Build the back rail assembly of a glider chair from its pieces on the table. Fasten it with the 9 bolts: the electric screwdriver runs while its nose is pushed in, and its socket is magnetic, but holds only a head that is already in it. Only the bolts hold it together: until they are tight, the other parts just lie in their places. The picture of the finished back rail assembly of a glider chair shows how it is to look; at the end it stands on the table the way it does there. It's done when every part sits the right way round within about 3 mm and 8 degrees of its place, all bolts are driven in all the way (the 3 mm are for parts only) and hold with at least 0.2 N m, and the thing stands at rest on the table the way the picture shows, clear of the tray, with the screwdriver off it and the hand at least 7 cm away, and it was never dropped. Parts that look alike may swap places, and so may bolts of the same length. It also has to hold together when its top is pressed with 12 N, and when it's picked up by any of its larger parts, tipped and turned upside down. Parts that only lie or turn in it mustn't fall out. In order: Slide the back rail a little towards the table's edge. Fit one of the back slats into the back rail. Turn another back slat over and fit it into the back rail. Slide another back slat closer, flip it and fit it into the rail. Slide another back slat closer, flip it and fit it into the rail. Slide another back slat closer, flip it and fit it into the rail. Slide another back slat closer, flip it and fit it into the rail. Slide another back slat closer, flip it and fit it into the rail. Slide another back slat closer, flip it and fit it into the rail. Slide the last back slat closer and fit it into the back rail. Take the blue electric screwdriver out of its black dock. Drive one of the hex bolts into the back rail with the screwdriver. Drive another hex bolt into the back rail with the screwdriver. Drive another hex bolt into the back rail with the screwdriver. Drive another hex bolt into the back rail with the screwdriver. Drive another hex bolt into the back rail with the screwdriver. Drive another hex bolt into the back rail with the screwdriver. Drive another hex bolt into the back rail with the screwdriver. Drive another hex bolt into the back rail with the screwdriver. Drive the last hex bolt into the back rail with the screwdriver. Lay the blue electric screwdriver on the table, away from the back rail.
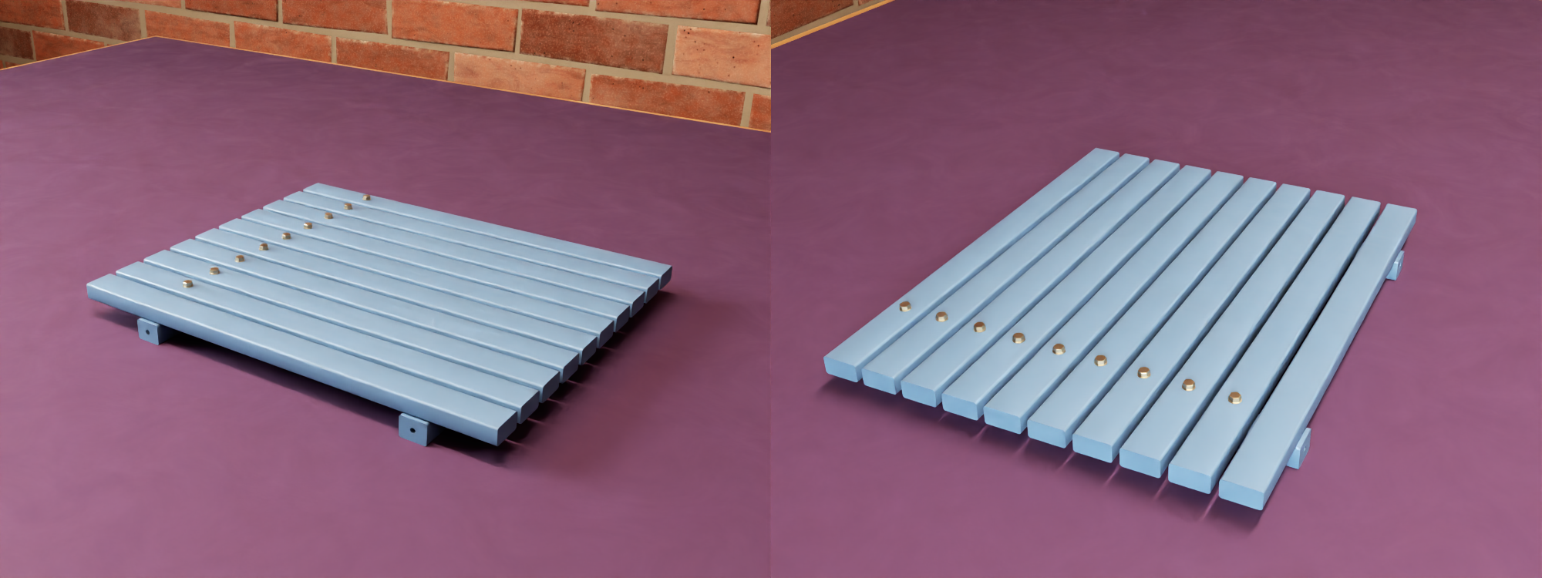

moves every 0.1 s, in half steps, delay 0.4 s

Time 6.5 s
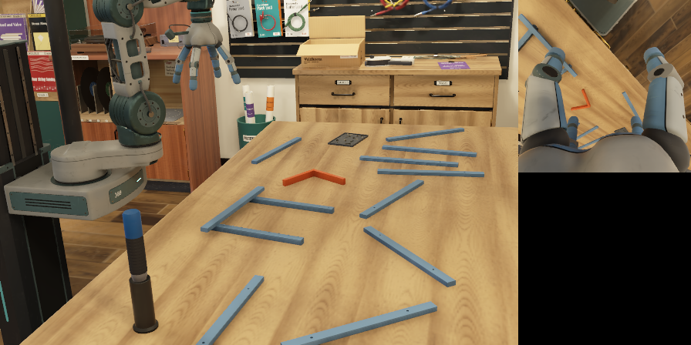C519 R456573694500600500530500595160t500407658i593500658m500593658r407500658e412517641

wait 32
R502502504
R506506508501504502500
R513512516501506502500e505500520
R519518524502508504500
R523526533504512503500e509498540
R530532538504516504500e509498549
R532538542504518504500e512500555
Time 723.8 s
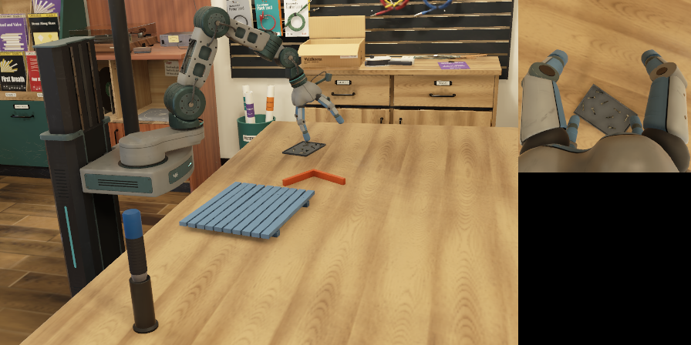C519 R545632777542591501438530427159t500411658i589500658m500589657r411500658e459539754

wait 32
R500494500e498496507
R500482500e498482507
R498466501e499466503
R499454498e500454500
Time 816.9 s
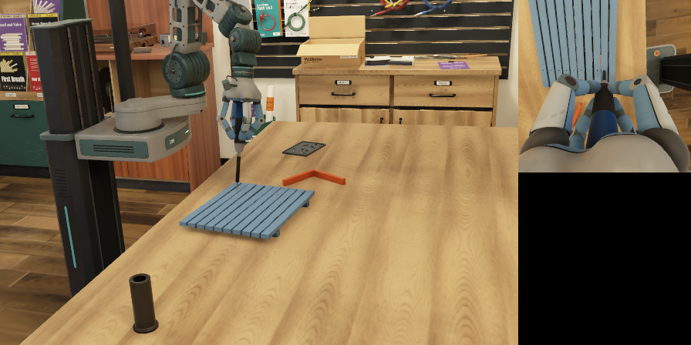C519 R479611674489597478465517592025t500478656i521500656m500521656r478500656e444505729

R498496494508500498500t499521489i470494481m495472482r536495476
R493494483515500493500t499520490i470494481m495472482r536495476
R488494475518500490500t499520490i470494481m495471482r536495476
R484494471520500489500t499520489i470494481m495472482r536495475
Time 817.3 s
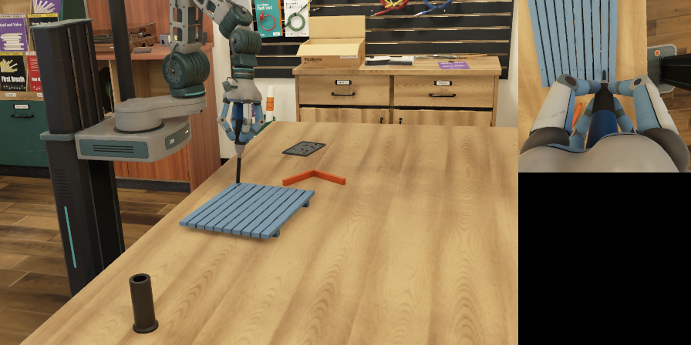C519 R479612674489597478465517592025t500478655i521500656m500521656r478500655e445506728

R487498473518500492500t499521489i471494481m495472482r536495475
R490500476515500493500t499521489i470494481m495472482r536495475
R490502482511500494500t499520489i470494481m495472482r535495476
R491504486509500495500t499520489i471494481m495472482r535495476
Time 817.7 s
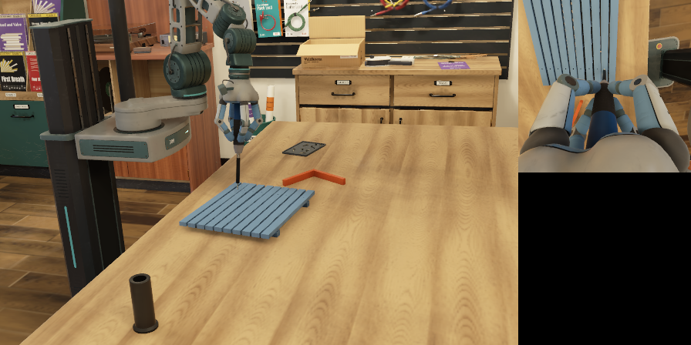C519 R478611671494599488466509594025t500478655i521500656m500521656r478500656e444505725

Rt499520489i471494481m495472482r535495476
Rt499520489i471494481m495472482r535495476
Rt499520489i470494481m495472482r535495476
Rt499520489i471494481m495472482r535495476
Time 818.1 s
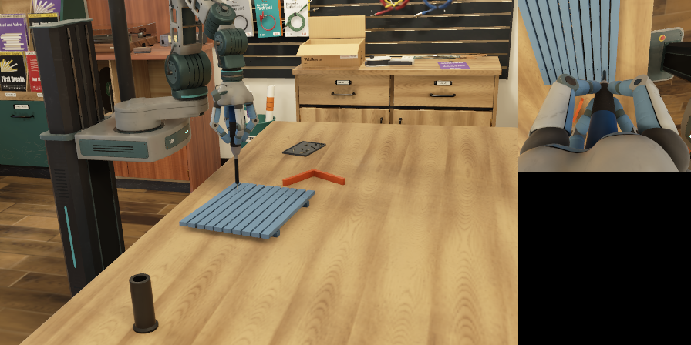C519 R476611667498600498466502594025t500478655i521500655m500521656r478500655e444505720

Rt499520489i471494481m495472482r535495476
Rt499520489i471494481m495472482r535495476
R500500500t499520489i471494481m495472482r535495476
R500494500t499520489i471494481m495472482r535495476
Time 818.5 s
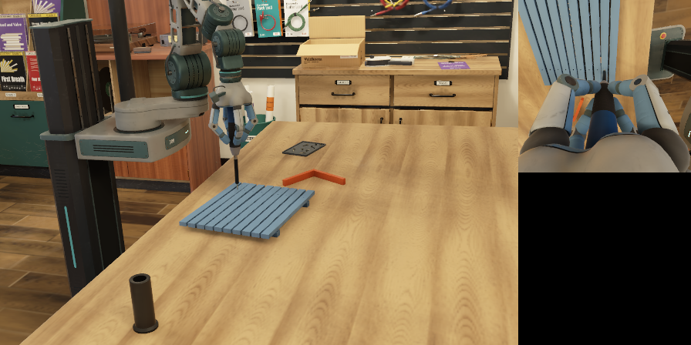C519 R475611666499600499466500594025t500478655i521500655m500521655r478500655e444505718

R501490504499500503500t499520489i471494481m495472482r535495476
R506490511495500504500t499521489i471494481m495472482r536495475
R508492518489500506500t499521489i470494481m495472482r536495475
R512494525485500507500t499520489i470494481m495472482r535495476
R514494529483500507500t499520489i470494481m495472482r535495476
R514496529483500507500t499520489i471494481m495472482r535495476
